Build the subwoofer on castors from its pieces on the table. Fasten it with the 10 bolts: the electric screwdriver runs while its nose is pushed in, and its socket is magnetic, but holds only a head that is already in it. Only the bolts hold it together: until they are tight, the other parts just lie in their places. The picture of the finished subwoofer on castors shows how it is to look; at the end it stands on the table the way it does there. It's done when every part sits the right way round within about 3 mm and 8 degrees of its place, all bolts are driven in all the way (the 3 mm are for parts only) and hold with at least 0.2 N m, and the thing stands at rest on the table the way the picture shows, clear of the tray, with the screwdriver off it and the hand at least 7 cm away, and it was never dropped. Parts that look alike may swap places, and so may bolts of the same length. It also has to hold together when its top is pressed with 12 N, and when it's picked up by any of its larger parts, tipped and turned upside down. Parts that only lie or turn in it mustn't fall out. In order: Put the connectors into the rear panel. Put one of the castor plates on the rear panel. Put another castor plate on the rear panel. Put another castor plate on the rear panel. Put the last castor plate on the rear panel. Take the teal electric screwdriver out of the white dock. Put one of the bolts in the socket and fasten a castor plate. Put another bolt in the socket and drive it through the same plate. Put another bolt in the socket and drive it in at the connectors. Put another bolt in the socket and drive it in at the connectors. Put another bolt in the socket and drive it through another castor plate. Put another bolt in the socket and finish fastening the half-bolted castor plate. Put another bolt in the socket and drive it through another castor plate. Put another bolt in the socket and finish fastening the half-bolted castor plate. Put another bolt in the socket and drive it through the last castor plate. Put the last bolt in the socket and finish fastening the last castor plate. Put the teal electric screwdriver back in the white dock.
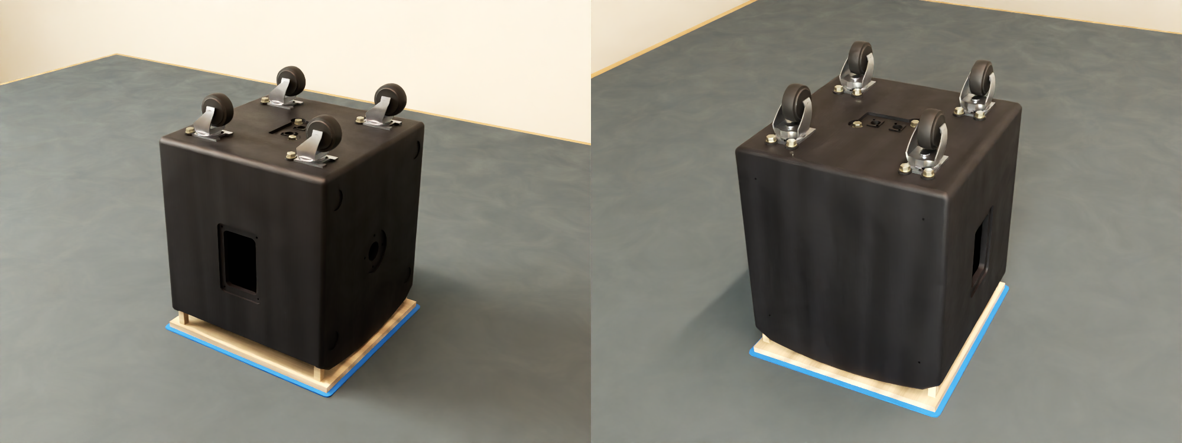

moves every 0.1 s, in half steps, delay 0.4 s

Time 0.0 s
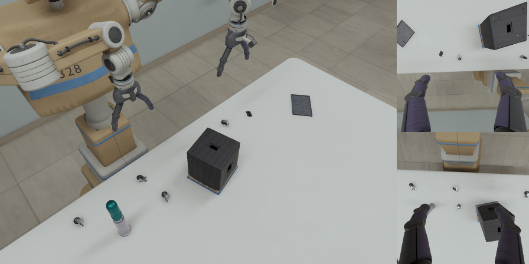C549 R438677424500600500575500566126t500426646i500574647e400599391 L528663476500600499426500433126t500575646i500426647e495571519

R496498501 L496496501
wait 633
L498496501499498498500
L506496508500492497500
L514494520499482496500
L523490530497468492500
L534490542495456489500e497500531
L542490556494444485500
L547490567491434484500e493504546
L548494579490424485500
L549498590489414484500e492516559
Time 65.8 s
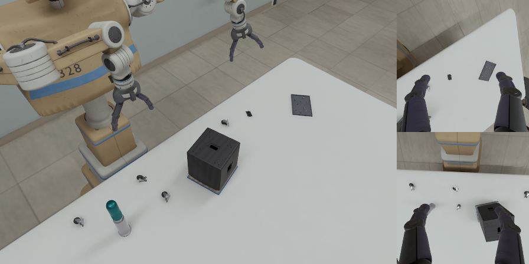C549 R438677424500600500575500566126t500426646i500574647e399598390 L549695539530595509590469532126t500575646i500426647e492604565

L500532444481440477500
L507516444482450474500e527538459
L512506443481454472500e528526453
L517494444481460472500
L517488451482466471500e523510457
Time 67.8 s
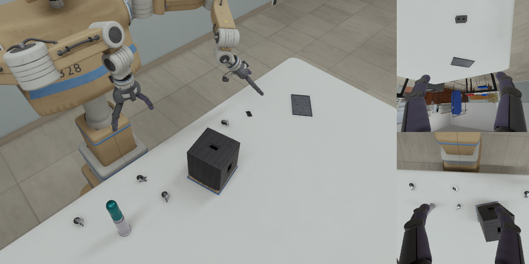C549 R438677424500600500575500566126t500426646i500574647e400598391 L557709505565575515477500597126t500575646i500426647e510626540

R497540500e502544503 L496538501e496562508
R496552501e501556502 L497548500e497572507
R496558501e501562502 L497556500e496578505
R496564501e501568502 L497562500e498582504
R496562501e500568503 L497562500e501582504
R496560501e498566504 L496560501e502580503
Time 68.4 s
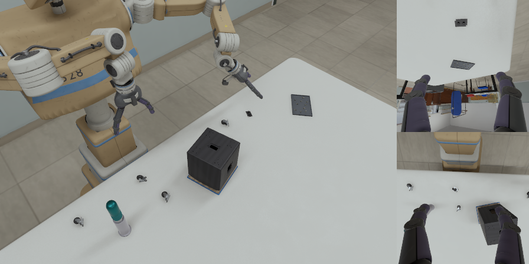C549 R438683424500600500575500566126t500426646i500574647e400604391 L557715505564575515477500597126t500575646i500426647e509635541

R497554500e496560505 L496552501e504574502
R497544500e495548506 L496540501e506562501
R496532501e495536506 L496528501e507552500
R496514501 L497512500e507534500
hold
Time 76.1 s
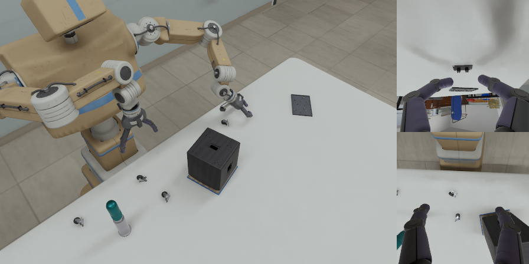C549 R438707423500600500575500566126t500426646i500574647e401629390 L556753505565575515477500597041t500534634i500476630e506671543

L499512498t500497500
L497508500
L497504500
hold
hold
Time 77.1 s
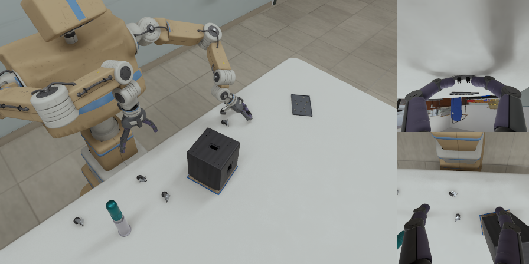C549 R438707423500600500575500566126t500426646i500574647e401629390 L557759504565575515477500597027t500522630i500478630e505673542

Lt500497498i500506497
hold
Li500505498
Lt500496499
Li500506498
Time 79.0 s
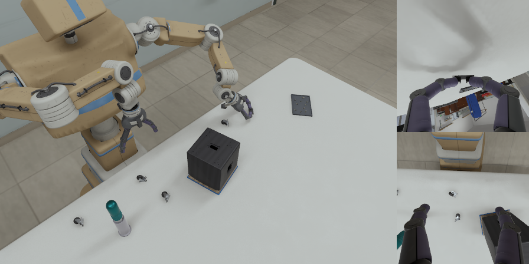C549 R438707423500600500575500566126t500426646i500574647e401629390 L559754505565573521502470595018t500519630i500484630e507672539

L510484498564544519500
L512488499564544521500e510496452
L512492499562544523500
L512494499562544523500
L512500499565544523500
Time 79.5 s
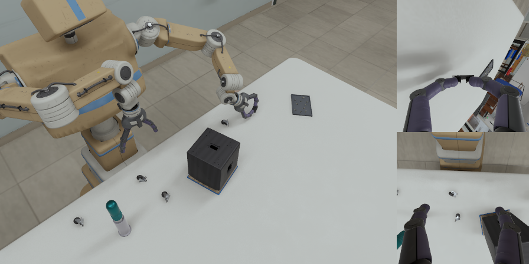C549 R438707423500600500575500566126t500426646i500574647e401629390 L563749505567567532546429554018t500519630i500484630e509674530

L512502499565542523500
L512504499563540524500
L512508499563540527500
L512510499564540529500
L510512498563538531500
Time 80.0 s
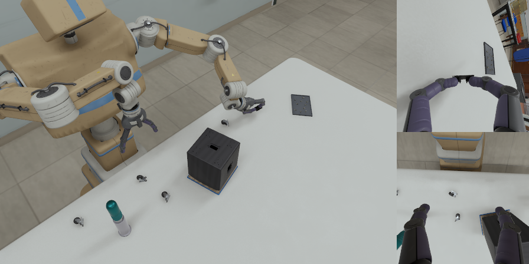C549 R438707424500600500575500566126t500426646i500574647e401629390 L567749505568560542570430487018t500519630i500484630e511673519

L509510499558534530500
L507510500551528528500
L504512499537520518500
L500514497519512509500
L494514499507504503500
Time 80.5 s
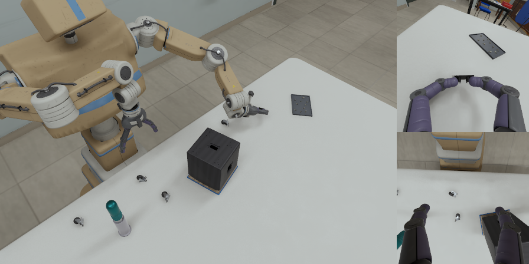C549 R438707423500600500575500566126t500426646i500574647e401629390 L571752505569552551569475432018t500519630i500484630e510675506

L492510499
L492502499500500500500
L494498499
hold
hold
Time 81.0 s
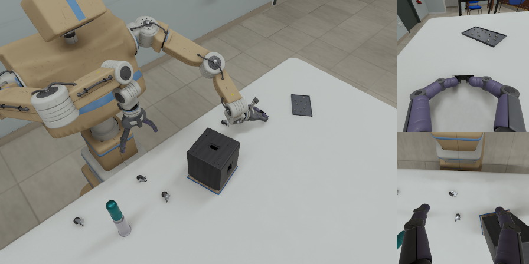C549 R438707424500600500575500566126t500426646i500574647e401629390 L573756505569549554562500421018t500518630i500484630e507679498

hold
hold
hold
hold
hold
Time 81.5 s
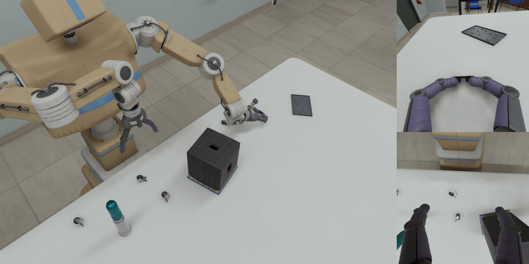C549 R438707423500600500575500566126t500426646i500574647e401629390 L572757504569549554562500421018t500518630i500484630e507680498

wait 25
Lt500497499
hold
hold
Lt500498499i500504498
Lt500499500i500501500
Lt500502500i500498500
Lt500504500i500496500
Lt500507500i500492500
Lt500504500i500494500
hold
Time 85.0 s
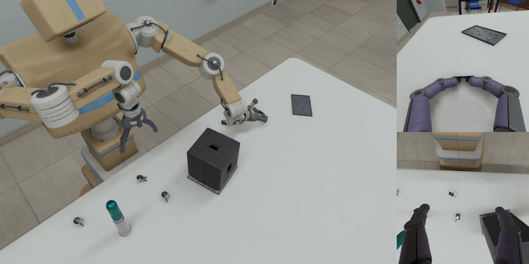C549 R438707423500600500575500566126t500426646i500574647e401629390 L572757504569549554562500421018t500518630i500484630e507680498

hold
hold
hold
L496494501
L493492497
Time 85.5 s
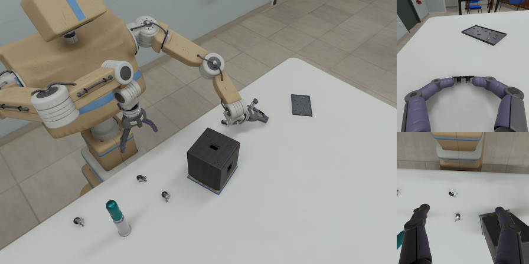C549 R438707423500600500575500566126t500426646i500574647e401629390 L572757504569549554562500421030t500524630i500477631e507680498

L490490497
L489488495
L487488495
L483486493
L480482489498500501500t500501500i500499500
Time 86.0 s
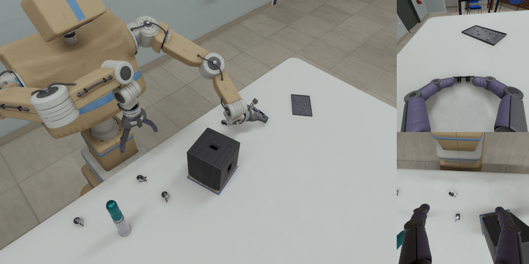C549 R438707423500600500575500566126t500426646i500574647e401629390 L572757504569549554562500421031t500524630i500477631e507680498

L478476486495500506500
L480472485489498515500t500503500i500497500
L484466487481498528500i500497500
L489460488473500538500t500505500i500495500
L492456489468500542500e526426562
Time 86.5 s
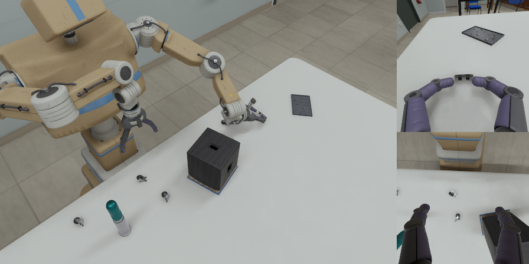C549 R438707423500600500575500566126t500426646i500574647e401629390 L569754502569549553561499421031t500524630i500477631e507678498

L490458490467500543500t500505501i500494501e519426552
L490458490466498546500
L490458490466500546500t500503502i500494504e507444534
L492458489466500546500t500504504
L494460487467500543500t500504505i500496505
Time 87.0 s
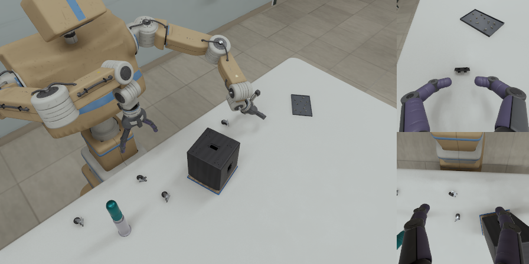C549 R438707424500600500575500566126t500426646i500574647e401629390 L565747498553574541561500421041t500529630i500472631e514665510

L493468490470500538500e502476486
L493472490476500532500t500503504i500498504
L494478492483500521500
L494484495488500514500i500499501
hold
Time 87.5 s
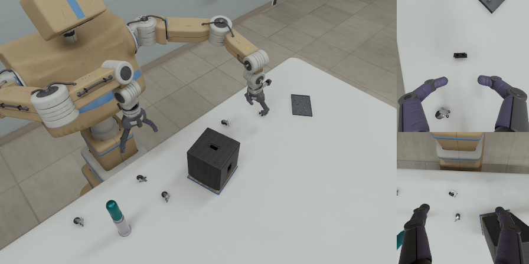C549 R438708424500600500575500566126t500426646i500574647e401629390 L563738494518597515562500421054t500535634i500464635e515652519

hold
hold
hold
hold
B499506500
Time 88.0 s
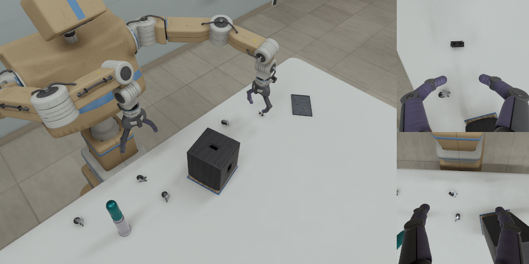C549 R438707423500600500575500566126t500426646i500574647e401629389 L562734492501600500562500421059t500538638i500462639e515649514

B497518500
B496530500
B495535500
B495532499
B497521499
hold
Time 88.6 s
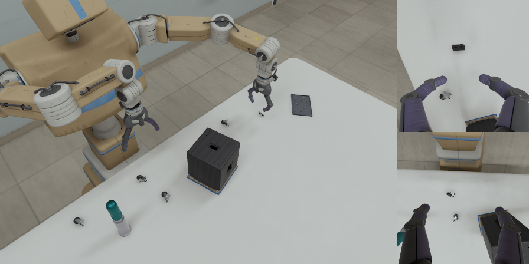C549 R441707427500600501575499566126t500426646i500574647e403629392 L564734495501600501562500421060t500538638i500462638e517649517

hold
hold
hold
hold
hold
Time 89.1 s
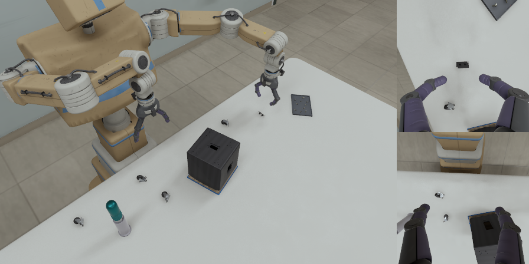C549 R448707435500600500576500566126t500426646i500574647e411629401 L572734504501600500562500421060t500538638i500462638e526649526

hold
hold
hold
hold
hold
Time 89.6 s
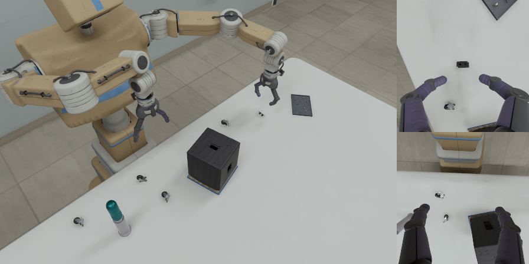C549 R448707436500600500575500566126t500426646i500574647e411629402 L572734504501600500562500421060t500538638i500462638e526649526

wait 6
L495496503
L495496506
L496496505
hold
hold
L494496502
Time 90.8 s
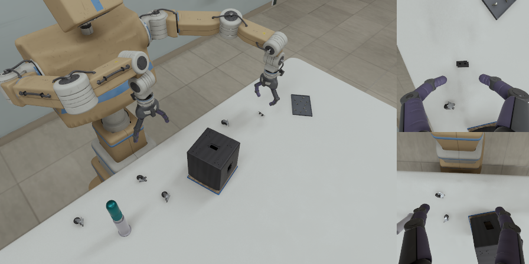C549 R448707436500600500575500566126t500426646i500574647e411629402 L572734504501600500562500421060t500538638i500462638e526649526

hold
Lt500503502i500497502
Lt500513507i500488507
Lt500522509i500475509
Lt500528506i500470506
Lt500523501i500481502
Li500488499
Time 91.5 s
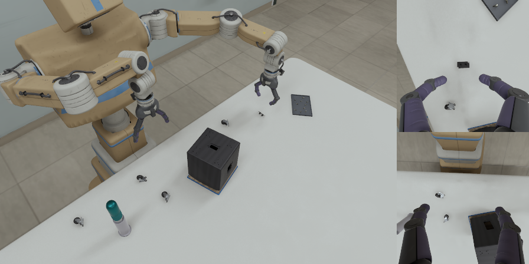C549 R448707436500600500575500566126t500426646i500574647e411629402 L572734505501600500562500421061t500539639i500461639e526649527

hold
hold
hold
L493500500t500492500i500509500
L493516500t500488500i500512500
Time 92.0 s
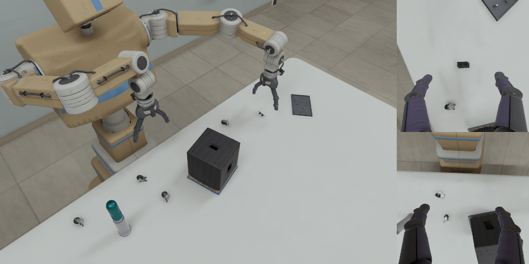C549 R448707436500600500575500566126t500426646i500574647e411629402 L572734505501600500562500421126t500573647i500429647e526649527

L494534502t500489500i500512500e499514488
L492548503t500491499i500511499
L494550502t500494500i500511500
L496542501t500495500i500512500
L496530501t500495500i500512500
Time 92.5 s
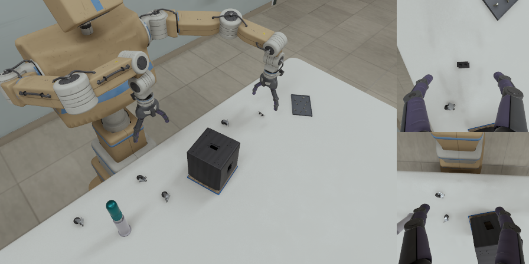C549 R448707436500600500575500566126t500426646i500574647e411629402 L572736504501600500562500421116t500567647i500434647e526650526

Lt500493500i500512500
Lt500492500i500512500
L496496501t500492500i500512500
Lt500492500i500512500
Lt500492500i500512500
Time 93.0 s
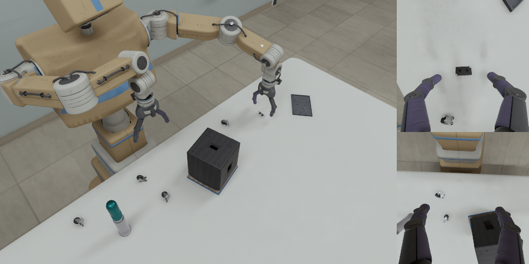C549 R448707436500600500575500566126t500426646i500574647e411629402 L572748504501600501562500421088t500556646i500451647e525656524

Lt500492500i500512500
Lt500490500i500512500
Lt500488500i500512500
Lt500488500i500505500
Lt500487500i500505500
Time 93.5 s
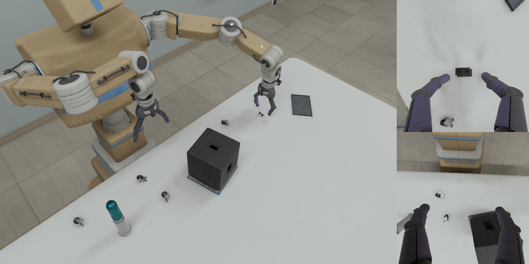C549 R448707436500600500576500566126t500426646i500574647e411629402 L572749505501600500562500421058t500543646i500468647e525656524

Lt500487500i500503500
L494496502t500496499i500508498
L494500502500498500500t500489495i500520492
L494504502t500483492i500527486
L494508499t500486495i500519491
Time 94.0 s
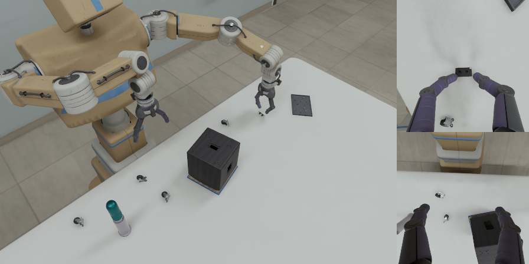C549 R448707436500600500575500566126t500426646i500574647e411629402 L572749505501600500562500421028t500526646i500481647e525656524

L493508497t500507504i500485506
L494506499t500505504
L496504501
L496504501
L494504502i500498501
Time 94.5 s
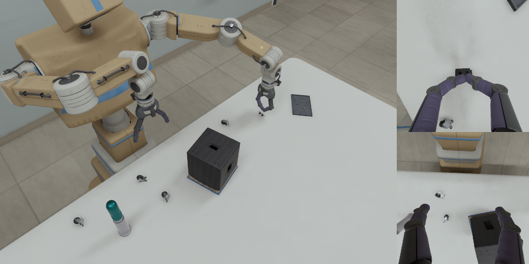C549 R448707436500600500575500566126t500426646i500574647e411629402 L572750505501600500562500422000t500511642i500500640e525657523

L494506502500498500500
L494506502
L493504500
L493494500
hold
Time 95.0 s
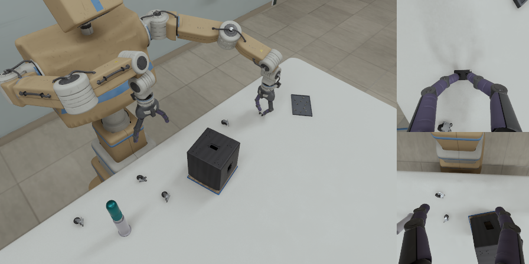C549 R448707436500600500575500566126t500426646i500574647e411629402 L572753504501600500562500422015t500516646i500484646e525659521

hold
hold
hold
hold
hold
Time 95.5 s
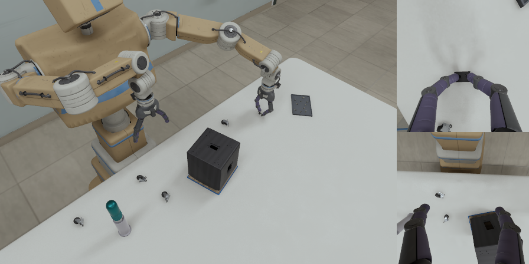C549 R448707436500600500576500566126t500426646i500574647e411629402 L572753504501600500563500422015t500516646i500484647e525660521

L493496500
L492496499
L489496498
L489496498
L489498498
L489498498
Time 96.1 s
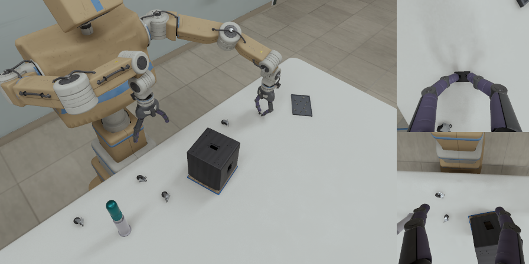C549 R448707436500600500575500566126t500426646i500574647e411629402 L572754504500600500563500422015t500516646i500484647e525660521

L488498496
L489498498
hold
Lt500495500i500505500
L494496502
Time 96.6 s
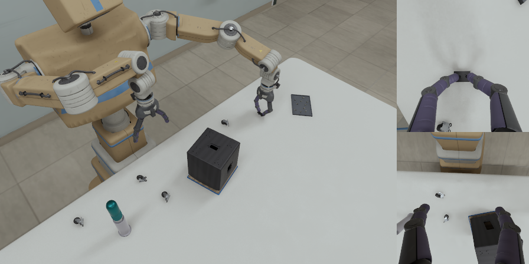C549 R448707436500600500576500566126t500426646i500574647e411629402 L571753503501600500563500422015t500516646i500484647e525659522

Lt500500499i500505500
Lt500503500i500505500
Lt500497499i500504498
Lt500493499i500506497
L496496501t500494499
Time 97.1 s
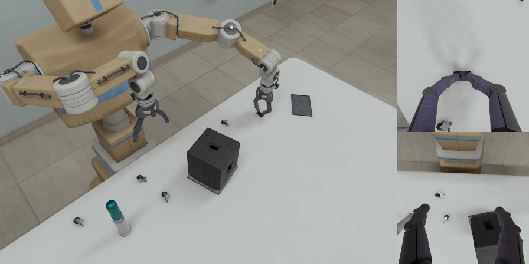C549 R448707436500600500575500566126t500426646i500574647e411629402 L570753503500600500563500422009t500513646i500487647e525659523

hold
Lt500495498
hold
hold
hold
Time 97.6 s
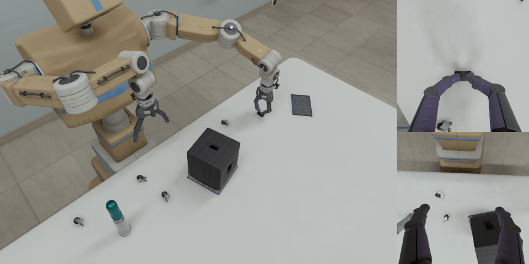C549 R448707436500600500575500566126t500426646i500574647e411629402 L571753503500600500563500422008t500513646i500488647e525659523

L494494502
L494492502
L496490501
L496488501
L496486501
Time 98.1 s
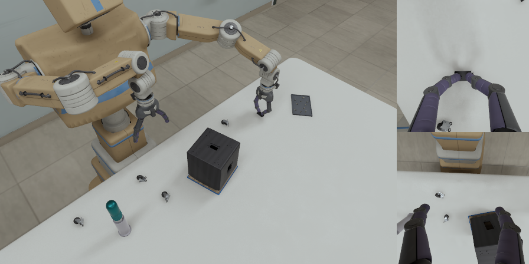C549 R448707436500600500575500566126t500426646i500574647e411629402 L571753503500600500563500422008t500513646i500488647e525659523

L494484502
L494484502
hold
hold
hold
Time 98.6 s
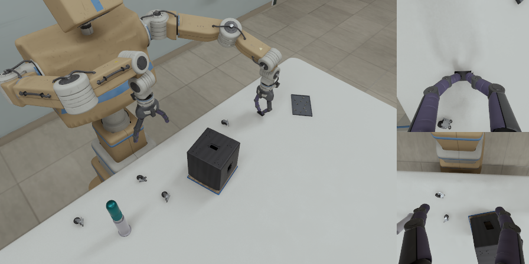C549 R448707436500600500575500566126t500426646i500574647e411629402 L571751503501600500563500422008t500513646i500488647e525658524

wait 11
L496488501
L496474501
L492462499
L487458495
L481454484500498500500
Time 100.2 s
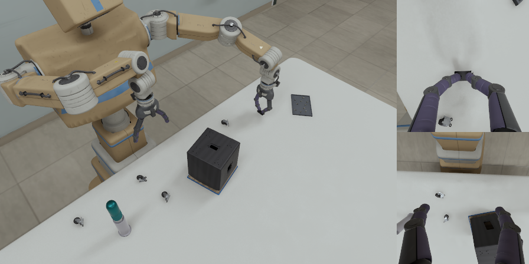C549 R448707436500600500575500566126t500426646i500574647e411629402 L571750503500600500563500422008t500513646i500488647e525657524

L472452471500496500500
L465452461500494500500e500468497
L463452458500494500500e499460491
L463454458500494500500
L463454460498494501500e497468485
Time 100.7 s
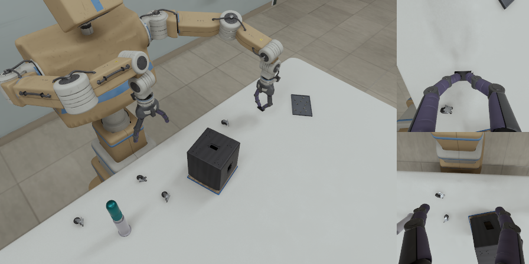C549 R448707436500600500575500566126t500426646i500574647e411629402 L569741502501600500563500423008t500513646i500488647e526652528

L461452459498494501500
L461452459498494501500e496464476
L461454459
L462452456500496500500e492464471
L462456456500494500500e492462467
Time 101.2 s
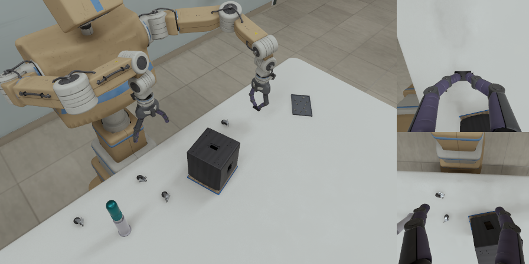C549 R448707436500600500576500566126t500426646i500574647e411629402 L560729490501600500568499426008t500513646i500488647e525643528

L464456459500494500500
L464454459498494501500e490468468
L461456459498494501500
L460458457500494500500e488470465
L463462458500494500500
